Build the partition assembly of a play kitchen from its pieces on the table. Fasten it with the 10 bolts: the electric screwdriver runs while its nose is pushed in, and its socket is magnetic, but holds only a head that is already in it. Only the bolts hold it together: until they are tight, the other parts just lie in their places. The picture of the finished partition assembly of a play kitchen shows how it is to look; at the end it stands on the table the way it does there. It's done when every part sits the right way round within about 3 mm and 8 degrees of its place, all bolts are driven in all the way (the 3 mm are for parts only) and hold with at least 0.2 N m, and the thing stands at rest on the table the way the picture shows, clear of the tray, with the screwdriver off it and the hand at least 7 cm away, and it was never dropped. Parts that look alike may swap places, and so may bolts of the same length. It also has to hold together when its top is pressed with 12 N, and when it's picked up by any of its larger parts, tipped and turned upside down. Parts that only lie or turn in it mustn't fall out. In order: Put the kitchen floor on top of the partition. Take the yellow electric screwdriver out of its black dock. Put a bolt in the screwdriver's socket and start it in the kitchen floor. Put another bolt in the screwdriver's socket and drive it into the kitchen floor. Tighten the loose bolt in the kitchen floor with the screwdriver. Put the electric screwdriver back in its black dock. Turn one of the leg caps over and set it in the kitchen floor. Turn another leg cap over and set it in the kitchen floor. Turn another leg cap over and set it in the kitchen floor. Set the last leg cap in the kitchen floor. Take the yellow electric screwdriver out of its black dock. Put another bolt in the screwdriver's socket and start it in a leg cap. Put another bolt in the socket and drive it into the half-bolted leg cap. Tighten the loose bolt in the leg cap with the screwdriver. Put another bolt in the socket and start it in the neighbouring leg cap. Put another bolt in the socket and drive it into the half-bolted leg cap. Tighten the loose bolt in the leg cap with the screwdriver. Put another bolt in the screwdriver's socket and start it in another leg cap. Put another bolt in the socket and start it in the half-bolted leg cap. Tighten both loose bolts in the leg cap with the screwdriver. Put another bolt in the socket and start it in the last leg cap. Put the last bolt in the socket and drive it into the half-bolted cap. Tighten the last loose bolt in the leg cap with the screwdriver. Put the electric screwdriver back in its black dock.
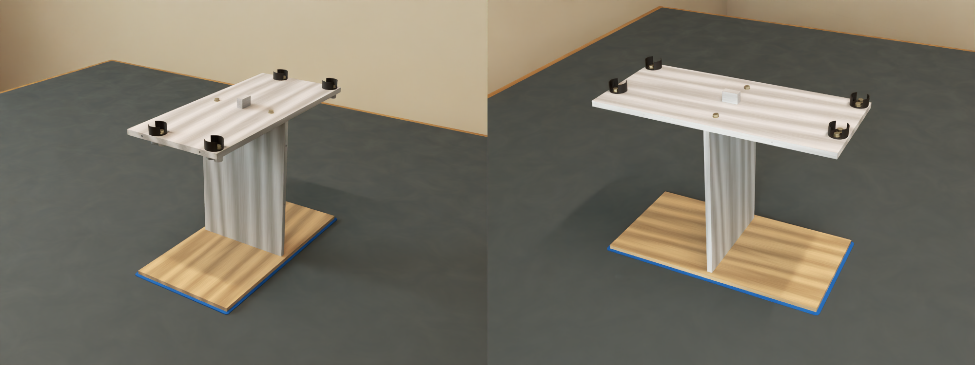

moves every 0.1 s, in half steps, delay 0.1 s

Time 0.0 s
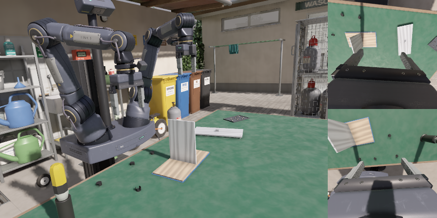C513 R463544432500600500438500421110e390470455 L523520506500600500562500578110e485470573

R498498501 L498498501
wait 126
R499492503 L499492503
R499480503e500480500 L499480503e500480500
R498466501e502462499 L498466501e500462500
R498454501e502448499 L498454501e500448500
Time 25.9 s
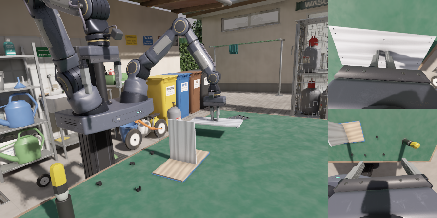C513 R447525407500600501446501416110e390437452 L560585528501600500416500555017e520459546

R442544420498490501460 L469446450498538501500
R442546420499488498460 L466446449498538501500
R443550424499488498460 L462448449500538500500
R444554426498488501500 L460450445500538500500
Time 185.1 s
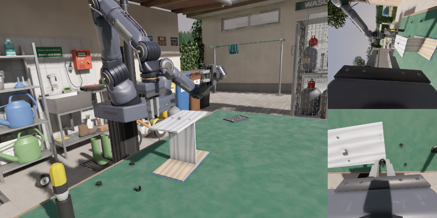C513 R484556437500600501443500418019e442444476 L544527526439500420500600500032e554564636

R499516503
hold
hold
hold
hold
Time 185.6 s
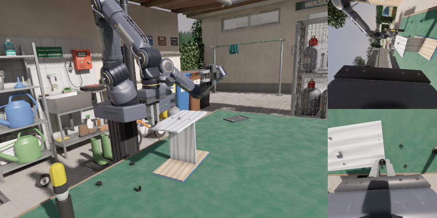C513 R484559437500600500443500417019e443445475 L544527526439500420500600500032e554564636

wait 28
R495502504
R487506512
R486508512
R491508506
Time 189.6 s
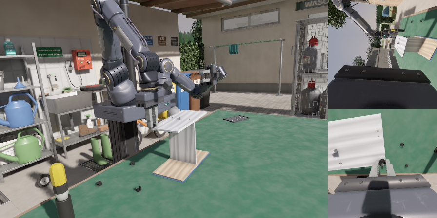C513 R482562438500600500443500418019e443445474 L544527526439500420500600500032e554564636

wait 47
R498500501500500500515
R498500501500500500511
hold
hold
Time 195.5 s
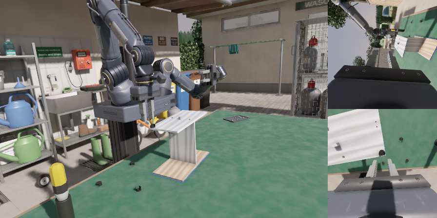C513 R475558444500600500433500425030e437441480 L544527526439500420500600500032e554564636

R436566556500546500500
R441576552500546500500
R443584547500548500497
R447590541500546500500
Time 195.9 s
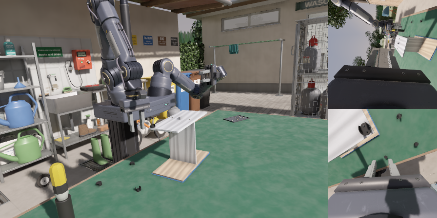C513 R462574455500600500412500452035e441443477 L544527526439500420500600500032e554564636

R455594533500544500500
R466596527500538500500
R474596521500530500500
R486582512497518499500
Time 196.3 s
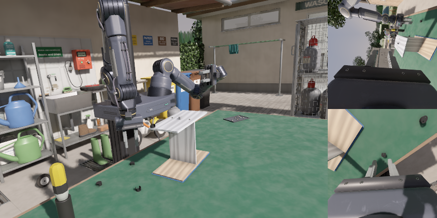C513 R455594461500600501402500478032e453458462 L544527526439500420500600500032e554563636

R493562505
R496540502
R498524501500500500500
hold
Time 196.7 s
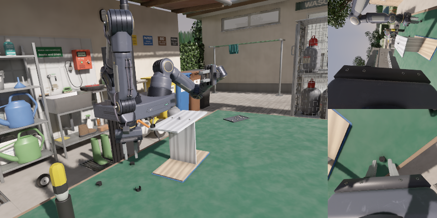C513 R454605462500600500402500481032e459468456 L544527526439500420500600500032e554564636

R500502500
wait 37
R498502501
R498510501
R498516501502502499500
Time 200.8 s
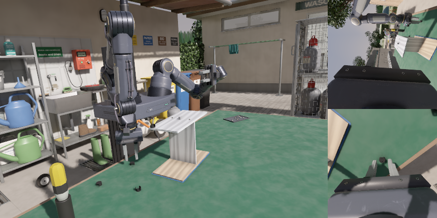C513 R454605461500600500402500481032e459469455 L544527526439500420500600500032e554564636

R498518501
R500516500
R500510500
R498506501
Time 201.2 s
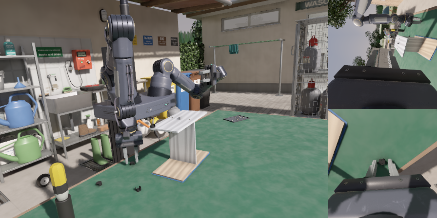C513 R454609461500600500402500482032e460473453 L544527526439500420500600500032e554564636

R498502501
hold
R498498501500500500468
hold
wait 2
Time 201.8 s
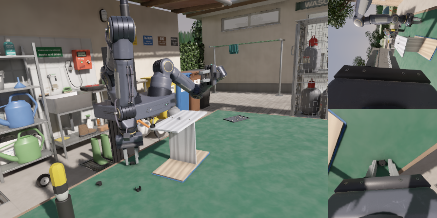C513 R454610461500600500402500482032e460473453 L544527526439500420500600500032e554564636

hold
hold
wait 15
R501498502
R501488502 L493498494
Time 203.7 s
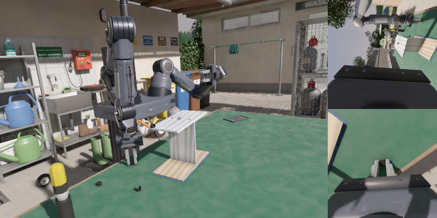C513 R454609461500600500402500482019e460473453 L544527526439500420500600500032e554564636

R501472502 L488498487
R507450506501498497500 L481498480
R520432511507496495500 L478498472499500498495
R535420522516490487500 L475498469
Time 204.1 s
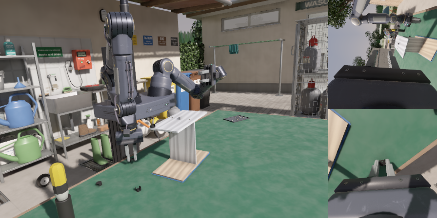C513 R455602462501600501402501481019e455463458 L541527522439500420500600500032e556563633

R550414532526484479500 L473498470e515494483
R557412535532480472500 L474500474500500500505
R564412535536478466500 L478500479500500500515
R568416535536478462500 L484500483
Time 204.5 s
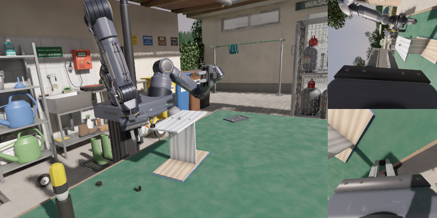C513 R466584468515597521406521472019e429454463 L536527516439500421501600499027e558563630

R570418539534480460500 L488500487
R572420540533482459500 L490500491500500500492
R577418542533482459500 L491498495
R576420543532482457500 L495498498
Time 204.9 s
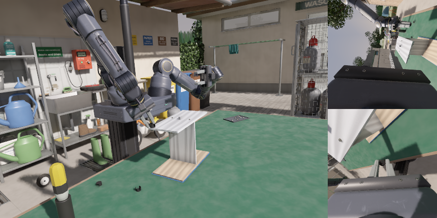C513 R481567476535582546421552468019e418455463 L534527513439500421501600499042e559563628

R576420545529484456500
R576418545529486454500 L498500501
R576418545529488454500
R576422545529490454500
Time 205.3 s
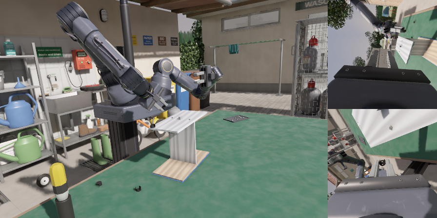C513 R497550485550557565445579473019e414462458 L534527513439500421501600499027e559563628

R576426545528490452500
R576428545527492450500
R576430545528496452500
R578440548524498458500
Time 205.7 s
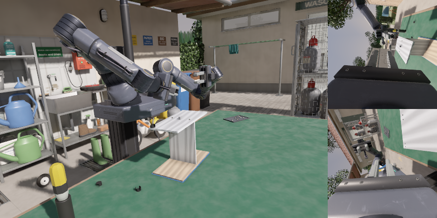C513 R513535495558524577477596487019e416477448 L534527513439500421501600499027e559563628

R579452550520500464500
R564474547512500476500
R548492543507500486500
R530502536
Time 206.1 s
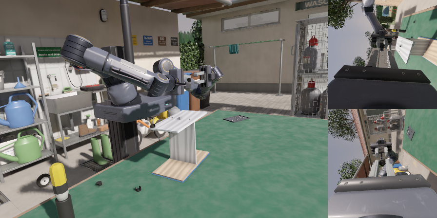C513 R528527504560501580499600499019e425493440 L534527513439500421501600499027e559563628

R520502528502502499500
R509500518
hold
hold
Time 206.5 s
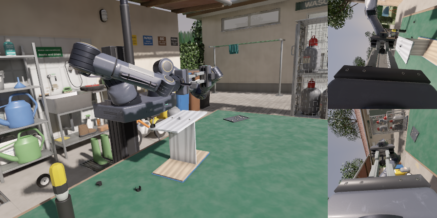C513 R532528509561500579500600501019e428496439 L534527513439500421501600499027e559563628

hold
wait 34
L495498498
L491498493
L487500490
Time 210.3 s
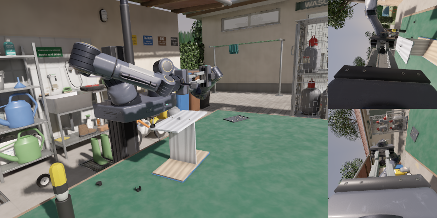C513 R532528509561500579500600501019e428496439 L533527512439500421501600499027e559563627

L488500487
L490498491
L491498495
L494498496
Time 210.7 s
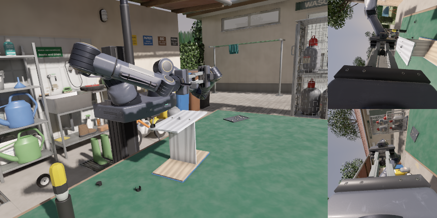C513 R532528509561500579500600501019e428496439 L531527510439500421501600499027e560562625

hold
hold
L498500501500498500473
hold
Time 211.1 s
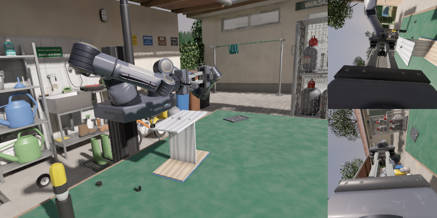C513 R532528509561500579500600500019e428496439 L531527510439500420501600500027e560562625

L498498501500500500500
hold
hold
L497498499
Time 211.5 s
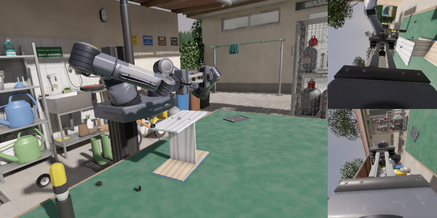C513 R531528509561500579500600501019e428496439 L531527510439500421501600500019e560562625

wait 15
R500500504500500500515
R500500504500500500513
hold
hold
hold
hold
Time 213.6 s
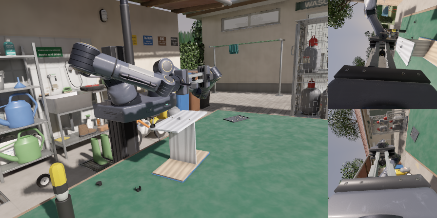C513 R531528509561499579500600501032e428496439 L531527510439501420501600500019e560562625

R498498501 L499498503
R491500493 L505498511
R481502480498500501500 L509500516502500499500
R464506465499500503500 L506506510507500495500
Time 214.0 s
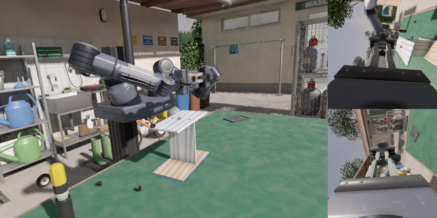C513 R530528508561500579500600501032e426495440 L532527511440500420501600500019e560562627

R450512451499500507500e451474513 L497512497515500490500
R434524438496500517500 L487520484527500482500
R424534434492500527500 L477524475540500475500
R422540437488502535500 L473528470549498467500
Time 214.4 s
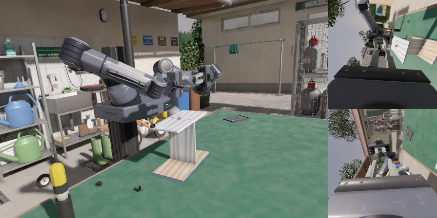C513 R519532497561507579491600498032e415485445 L531531509440518422510598515019e569547625

R424546440487504542500 L472532468554498463500
R421548439486506545500 L472532468558498461500
R421550439484508545500 L475532469559496459500
R419552440485510547500 L477532470561496458500
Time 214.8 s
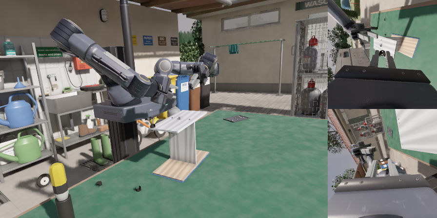C513 R503541483558532575462592490032e411470454 L525537502451561437533579551019e579509608

R419552440485512547500 L481532469559494459500
R422550441483514544500 L482530471557494460500
R422548441482516542500 L481528475556496458500
R422552441482518542500 L482530477553496459500
